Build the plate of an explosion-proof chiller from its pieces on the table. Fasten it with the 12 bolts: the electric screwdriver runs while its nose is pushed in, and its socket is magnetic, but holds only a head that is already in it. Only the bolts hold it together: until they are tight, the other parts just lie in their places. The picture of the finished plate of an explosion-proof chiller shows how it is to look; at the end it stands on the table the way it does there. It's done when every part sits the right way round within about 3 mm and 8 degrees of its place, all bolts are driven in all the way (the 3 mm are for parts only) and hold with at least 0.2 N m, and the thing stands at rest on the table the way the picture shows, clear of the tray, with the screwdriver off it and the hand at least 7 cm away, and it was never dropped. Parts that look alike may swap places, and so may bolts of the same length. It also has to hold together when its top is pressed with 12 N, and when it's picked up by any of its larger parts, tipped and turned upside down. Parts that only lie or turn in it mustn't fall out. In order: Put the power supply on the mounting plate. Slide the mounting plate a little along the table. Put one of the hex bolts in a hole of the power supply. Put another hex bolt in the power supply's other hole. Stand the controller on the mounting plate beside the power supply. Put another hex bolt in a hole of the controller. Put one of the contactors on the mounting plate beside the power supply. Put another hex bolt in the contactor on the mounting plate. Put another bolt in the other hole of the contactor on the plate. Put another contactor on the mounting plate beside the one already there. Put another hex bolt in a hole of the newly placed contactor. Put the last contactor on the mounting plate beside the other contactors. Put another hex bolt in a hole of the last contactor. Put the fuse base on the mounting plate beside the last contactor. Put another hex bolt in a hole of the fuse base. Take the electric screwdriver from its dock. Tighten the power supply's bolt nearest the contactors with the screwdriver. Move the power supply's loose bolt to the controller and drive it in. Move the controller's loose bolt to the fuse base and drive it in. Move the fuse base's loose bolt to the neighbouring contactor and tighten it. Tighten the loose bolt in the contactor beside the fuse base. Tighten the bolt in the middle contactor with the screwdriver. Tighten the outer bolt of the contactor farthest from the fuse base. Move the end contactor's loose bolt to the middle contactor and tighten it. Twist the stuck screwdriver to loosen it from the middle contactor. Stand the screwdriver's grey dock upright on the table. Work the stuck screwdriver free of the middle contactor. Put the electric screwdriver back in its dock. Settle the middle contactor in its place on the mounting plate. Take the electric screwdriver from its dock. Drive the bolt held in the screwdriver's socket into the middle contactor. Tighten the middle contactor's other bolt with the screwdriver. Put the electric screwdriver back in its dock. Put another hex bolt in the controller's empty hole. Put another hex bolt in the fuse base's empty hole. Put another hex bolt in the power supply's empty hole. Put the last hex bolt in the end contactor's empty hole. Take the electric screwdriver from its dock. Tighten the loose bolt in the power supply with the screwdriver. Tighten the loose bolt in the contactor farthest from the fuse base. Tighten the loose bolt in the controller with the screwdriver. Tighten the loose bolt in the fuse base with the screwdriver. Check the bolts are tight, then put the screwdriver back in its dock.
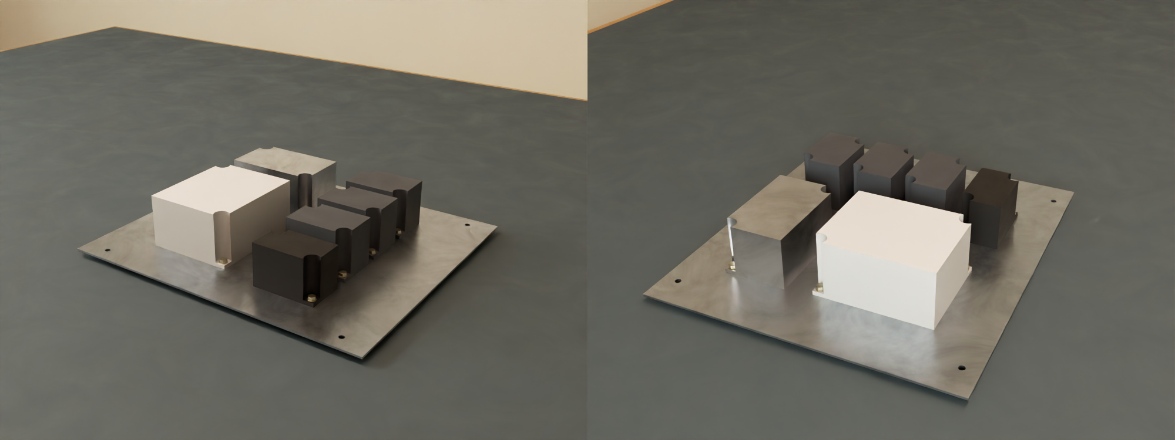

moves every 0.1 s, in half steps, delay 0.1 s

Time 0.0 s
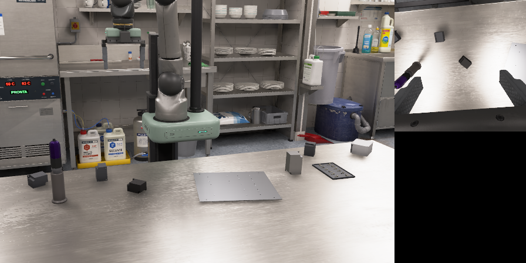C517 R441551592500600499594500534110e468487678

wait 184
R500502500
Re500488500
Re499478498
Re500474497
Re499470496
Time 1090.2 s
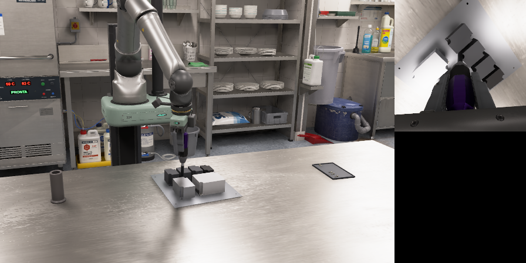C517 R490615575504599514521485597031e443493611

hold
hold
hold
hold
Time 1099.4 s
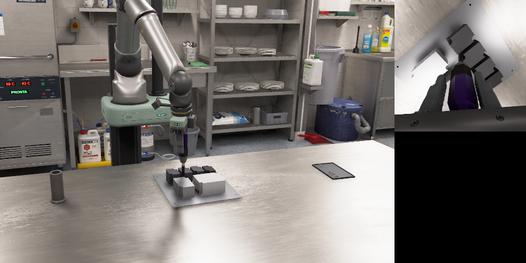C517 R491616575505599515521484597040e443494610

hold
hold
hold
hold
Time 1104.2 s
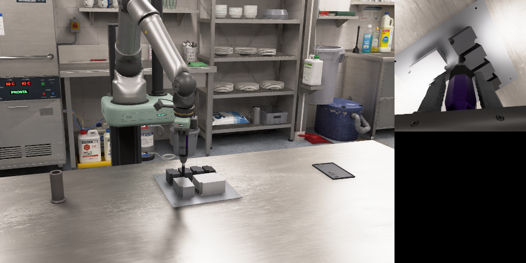C517 R491617575501599514510486599042e445495609

hold
hold
hold
hold
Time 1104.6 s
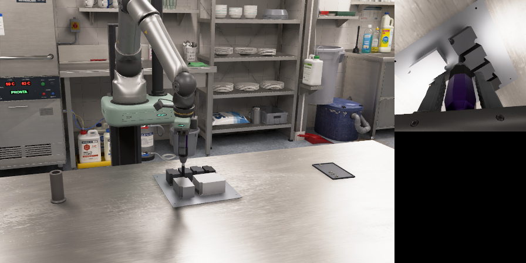C517 R491617575501599514510486599042e445495609

hold
hold
hold
hold
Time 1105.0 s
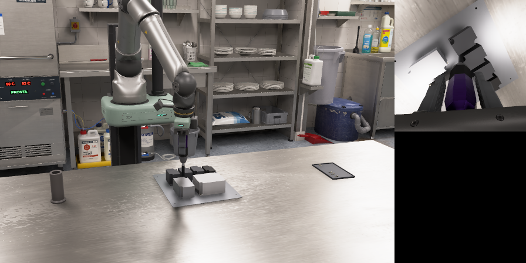C517 R491617575501599514510486599042e445495609

hold
hold
hold
hold
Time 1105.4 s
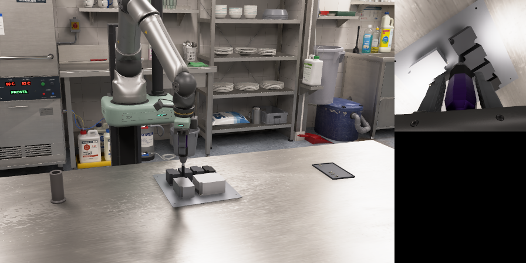C517 R491617575501599514510486599042e445495609

hold
hold
hold
hold
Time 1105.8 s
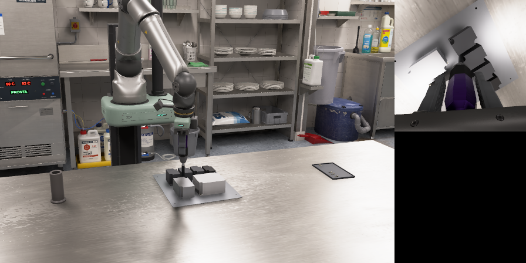C517 R491617575501599514510486599042e445495609

hold
hold
hold
hold
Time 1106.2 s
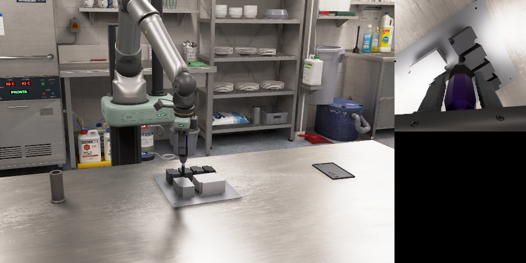C517 R491617575501599514510486599042e445495609

hold
hold
hold
hold
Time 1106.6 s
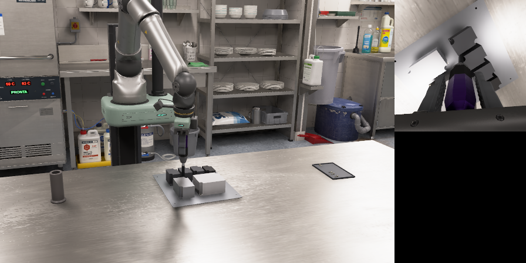C517 R491617575501599514510486599042e445495609

hold
hold
hold
hold
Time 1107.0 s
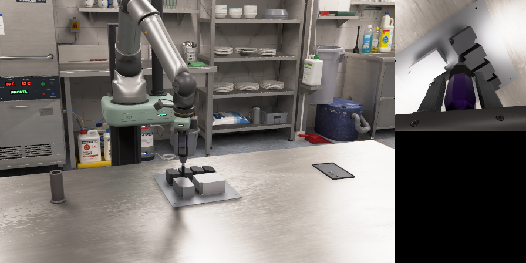C517 R491617575501599514510486599042e445495609

hold
hold
hold
hold
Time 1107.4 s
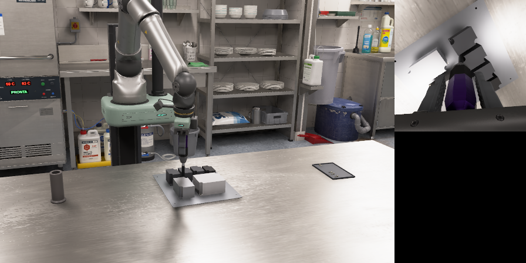C517 R491617575501599514510486599042e445495609

hold
hold
hold
hold
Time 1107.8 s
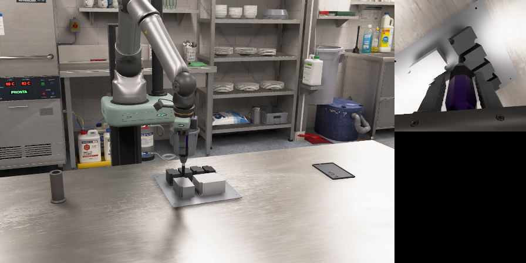C517 R491617575501599514510486599042e445495609

hold
hold
hold
hold
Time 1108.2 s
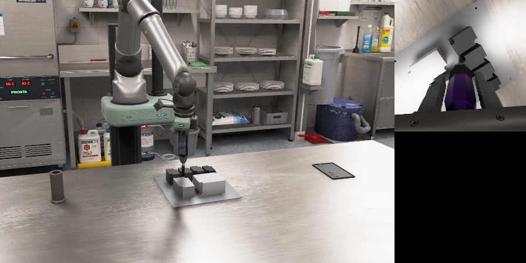C517 R491617575501599514510486599042e445495609

hold
hold
hold
hold
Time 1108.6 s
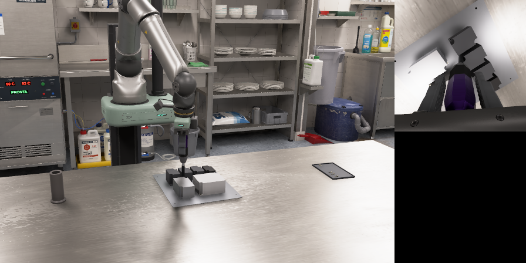C517 R491617575501599514510486599042e445495609

hold
hold
hold
R500500500500500500460
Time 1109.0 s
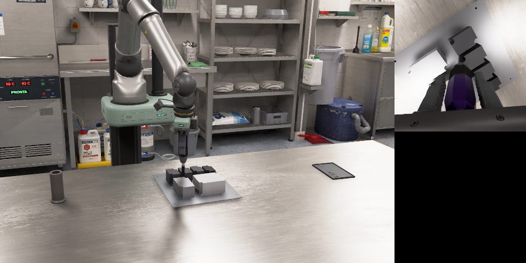C517 R491617575501599514510486599042e445495609

R500500500500500500460
R500500500500500500460
R500500497497500500490
R500500497497500500490
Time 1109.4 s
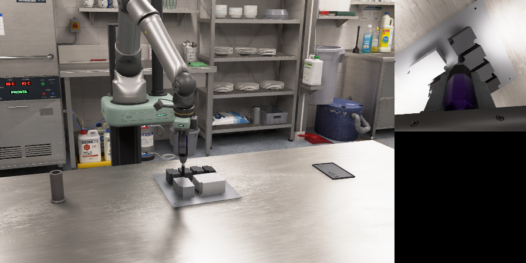C517 R491617575501599515509485598031e445495609

R502500499497500500469
hold
R502498499
hold
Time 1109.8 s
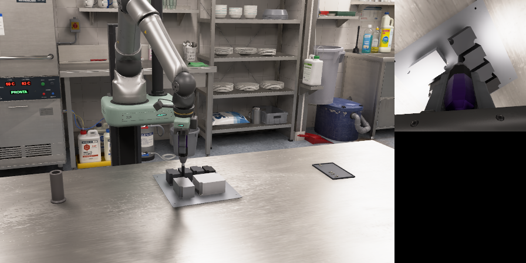C517 R491617575501599515509485598031e444495609

hold
hold
hold
hold
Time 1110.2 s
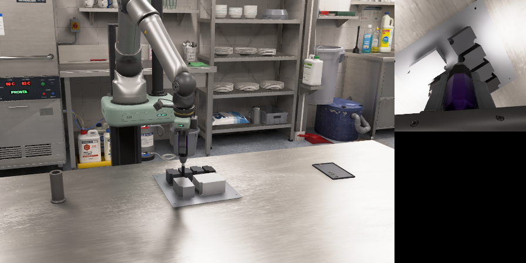C517 R491617575501599515509485598031e444495609

hold
hold
hold
hold
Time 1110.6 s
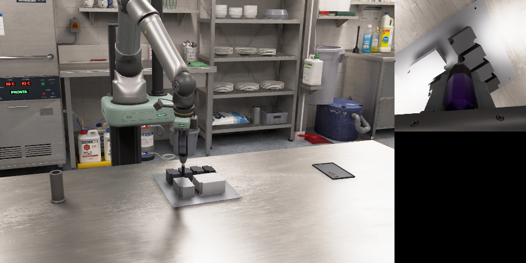C517 R491617575501599515510485598030e444495609

hold
hold
hold
hold
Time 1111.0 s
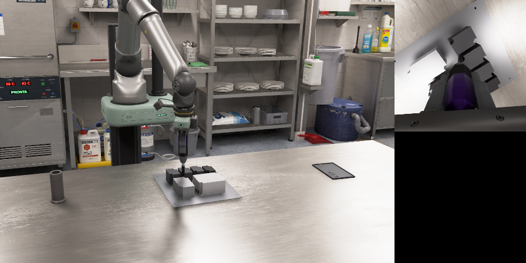C517 R491617575501599515509485598031e444495609

hold
hold
hold
R500504500
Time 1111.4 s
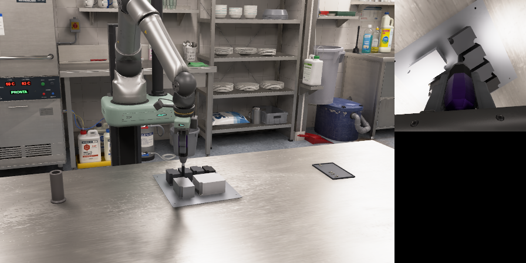C517 R491617575501599515509485598030e444495609

R500502500
hold
hold
hold
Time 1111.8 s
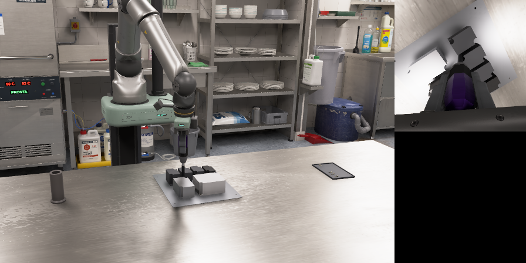C517 R491617575501599515509485598030e444495609

hold
R500504500
R500506500
R500506500
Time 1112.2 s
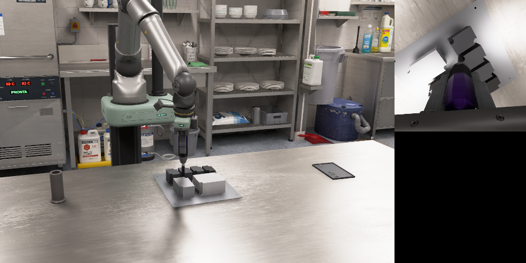C517 R491617575501599515509485598030e444495609

R498512501
R498516501
R498518501
R500520503
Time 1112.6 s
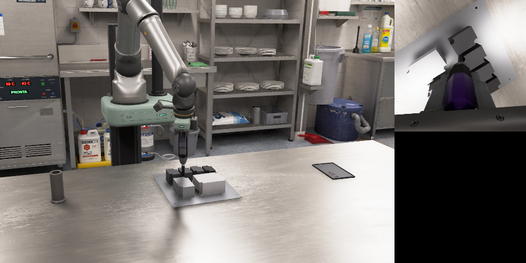C517 R491618575501599515508485599030e444496608

R498522501
hold
R498524501
R498522501
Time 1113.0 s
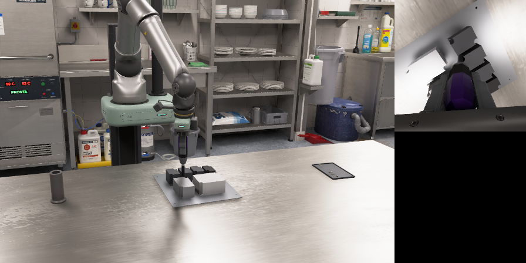C517 R491618575501599515508484598032e444496608

hold
hold
R500520500
hold
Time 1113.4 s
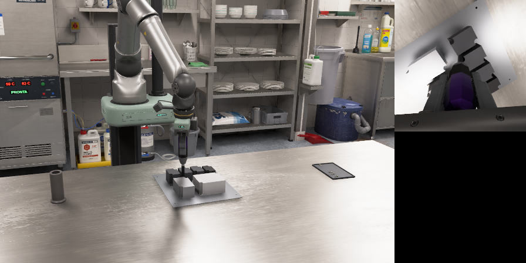C517 R491618575501599515508485599033e444496608

hold
hold
R498520501
R500518500
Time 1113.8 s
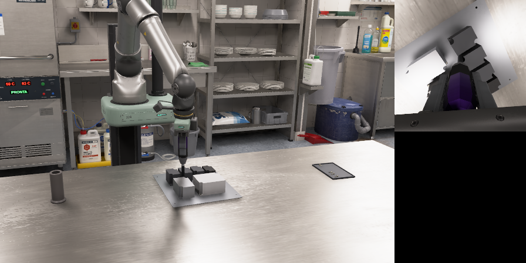C517 R491618576502599515508485598033e444496608

hold
hold
hold
hold
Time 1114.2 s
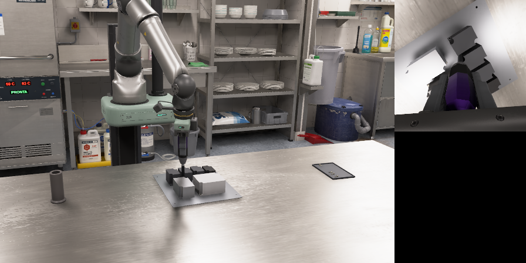C517 R491618576502599515508485599033e444496608

hold
R500516500
hold
R500514500
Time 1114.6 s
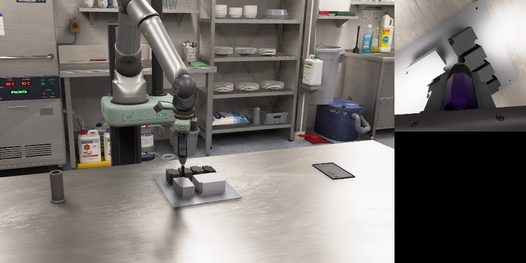C517 R491619576501599515508485599031e445496608

hold
hold
hold
hold
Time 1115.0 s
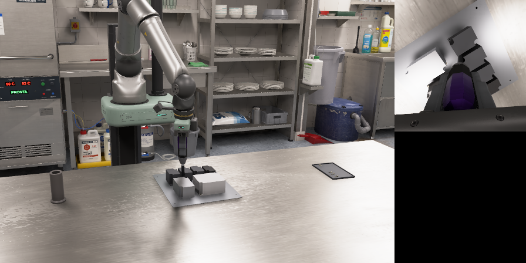C517 R491619576501599515508485599032e445496608

R500514497498504501500
hold
R500514494503502503500
R499514490505502503500
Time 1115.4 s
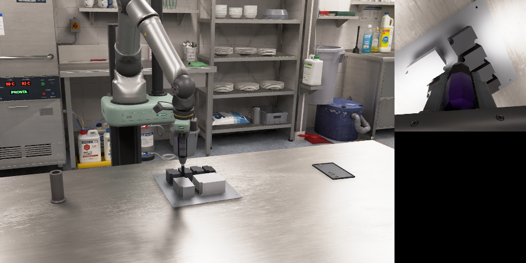C517 R491619576502599515508485599032e444496608

R501514489508504504500
R501514489510504502500
R501516489
R499516490508502504500
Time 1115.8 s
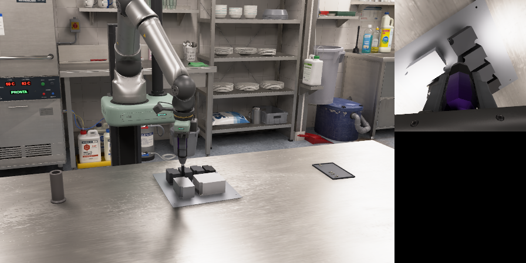C517 R491619575501598517508483598033e444498607

R500514487
R501514489
hold
hold
